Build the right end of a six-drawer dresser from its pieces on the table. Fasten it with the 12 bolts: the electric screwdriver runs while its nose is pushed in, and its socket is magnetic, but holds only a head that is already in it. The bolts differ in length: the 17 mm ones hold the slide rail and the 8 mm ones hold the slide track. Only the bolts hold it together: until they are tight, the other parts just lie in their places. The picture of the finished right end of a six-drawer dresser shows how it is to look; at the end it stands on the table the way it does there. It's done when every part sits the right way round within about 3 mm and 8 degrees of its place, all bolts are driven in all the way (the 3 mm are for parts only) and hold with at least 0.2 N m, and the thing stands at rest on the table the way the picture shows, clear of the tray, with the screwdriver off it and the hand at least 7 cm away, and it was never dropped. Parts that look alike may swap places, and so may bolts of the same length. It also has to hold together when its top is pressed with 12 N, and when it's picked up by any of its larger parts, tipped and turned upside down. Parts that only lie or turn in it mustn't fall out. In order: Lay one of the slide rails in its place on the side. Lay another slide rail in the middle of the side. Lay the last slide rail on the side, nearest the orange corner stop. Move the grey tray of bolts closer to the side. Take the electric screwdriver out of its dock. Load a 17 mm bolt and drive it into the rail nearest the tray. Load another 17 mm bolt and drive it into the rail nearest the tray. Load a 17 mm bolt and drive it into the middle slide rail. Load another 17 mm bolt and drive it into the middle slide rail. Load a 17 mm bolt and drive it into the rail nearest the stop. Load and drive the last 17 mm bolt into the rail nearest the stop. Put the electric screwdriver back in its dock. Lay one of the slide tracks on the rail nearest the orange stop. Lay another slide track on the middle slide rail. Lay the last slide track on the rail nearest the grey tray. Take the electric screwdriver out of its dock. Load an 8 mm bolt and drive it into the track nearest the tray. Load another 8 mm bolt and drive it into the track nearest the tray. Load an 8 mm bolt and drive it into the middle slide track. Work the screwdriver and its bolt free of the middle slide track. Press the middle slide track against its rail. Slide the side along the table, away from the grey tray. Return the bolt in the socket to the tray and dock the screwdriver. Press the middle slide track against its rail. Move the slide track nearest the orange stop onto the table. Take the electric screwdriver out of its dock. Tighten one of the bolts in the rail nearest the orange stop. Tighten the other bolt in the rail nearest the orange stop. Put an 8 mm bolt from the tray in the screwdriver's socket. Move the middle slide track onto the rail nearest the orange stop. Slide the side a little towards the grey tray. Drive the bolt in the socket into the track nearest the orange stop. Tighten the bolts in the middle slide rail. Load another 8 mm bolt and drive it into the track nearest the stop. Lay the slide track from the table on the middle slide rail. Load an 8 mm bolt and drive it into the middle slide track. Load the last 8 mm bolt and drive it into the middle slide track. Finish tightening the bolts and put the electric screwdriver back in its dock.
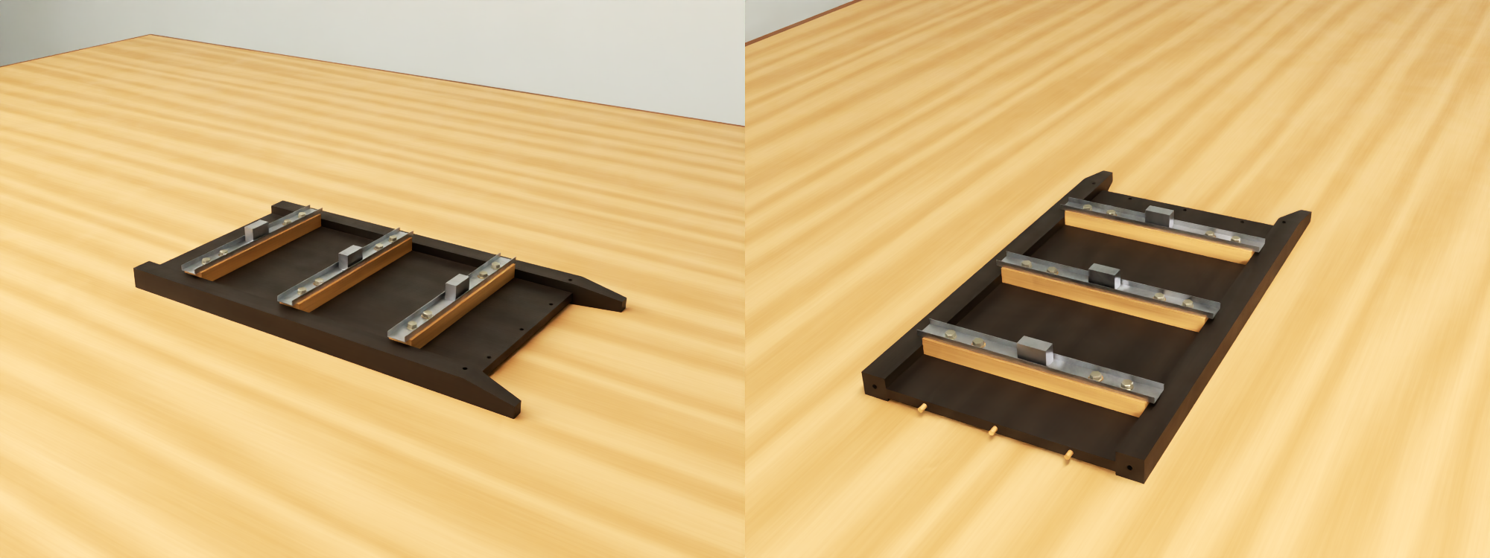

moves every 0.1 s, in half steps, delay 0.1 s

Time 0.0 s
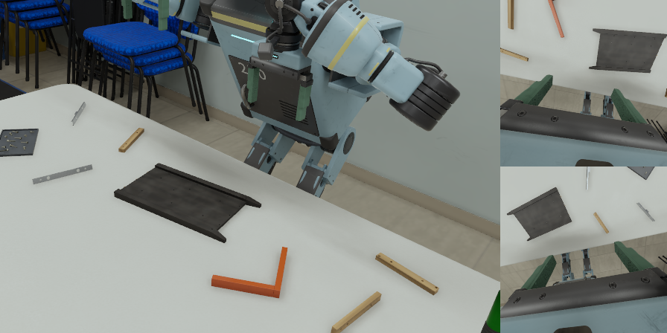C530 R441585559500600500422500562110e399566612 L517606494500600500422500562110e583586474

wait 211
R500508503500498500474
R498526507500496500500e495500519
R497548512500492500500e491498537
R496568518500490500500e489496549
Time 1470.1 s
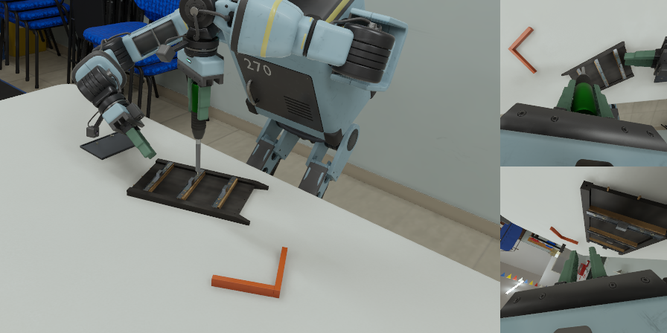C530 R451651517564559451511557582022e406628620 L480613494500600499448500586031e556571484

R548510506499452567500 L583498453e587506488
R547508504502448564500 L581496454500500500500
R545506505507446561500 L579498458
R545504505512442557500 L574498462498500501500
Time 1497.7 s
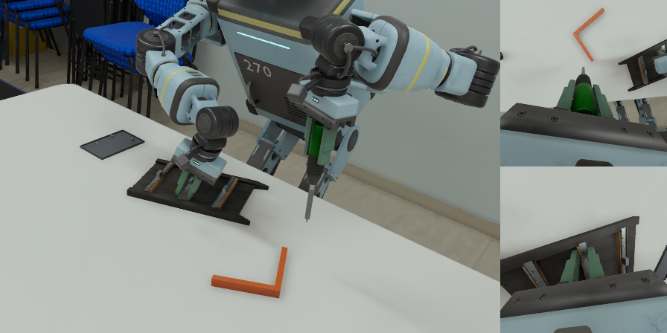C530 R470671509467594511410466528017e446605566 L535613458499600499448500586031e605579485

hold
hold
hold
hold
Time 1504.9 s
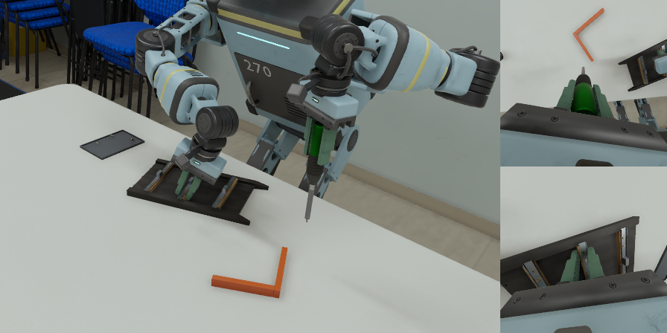C530 R470671509468594510410466528016e445605566 L535613458499600499448500586031e605579485

hold
hold
hold
hold
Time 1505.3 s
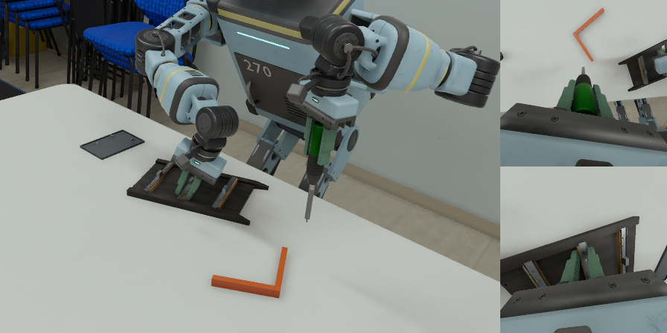C530 R470671509468594510410466528016e445605566 L535613458499600499448500586031e605579485

hold
hold
hold
hold
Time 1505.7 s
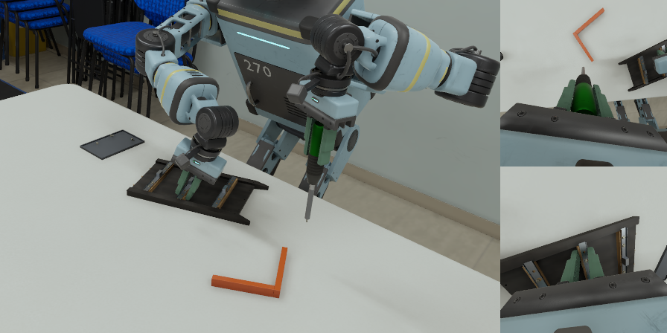C530 R470671509468594510410466528016e445605566 L535613458499600499448500586031e605579485

hold
hold
hold
hold
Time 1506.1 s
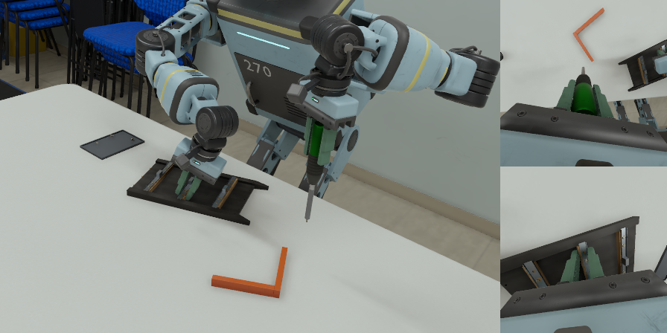C530 R470671509468594510410466528016e445605566 L535613458499600499448500586031e605579485

hold
hold
hold
hold
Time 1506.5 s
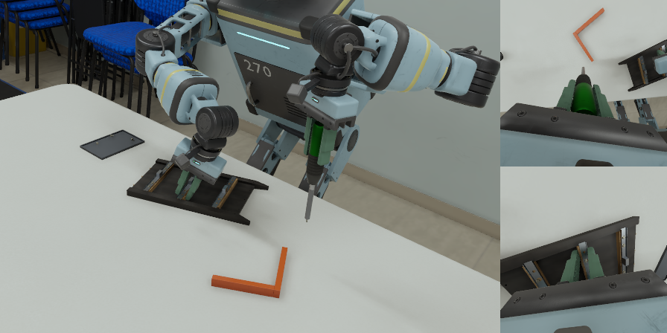C530 R470671509468594510410466528016e445605566 L535613458499600499448500586031e605579485

hold
hold
hold
hold
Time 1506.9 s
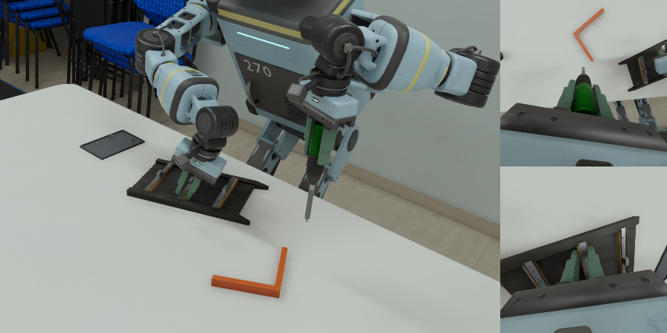C530 R470671509468594510410466528016e445605566 L535613458499600499448500586031e605579485

hold
hold
hold
hold
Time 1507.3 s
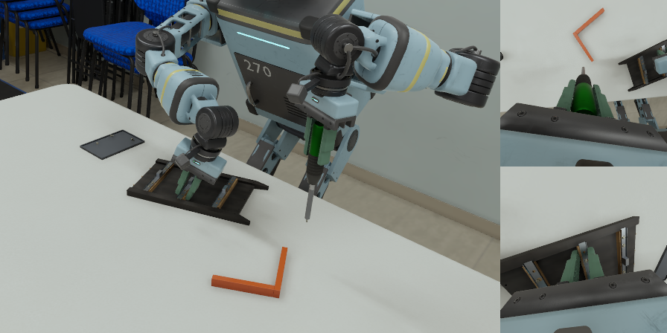C530 R470671509468594510410466528016e445605566 L535613458499600499448500586031e605579485

hold
hold
hold
hold
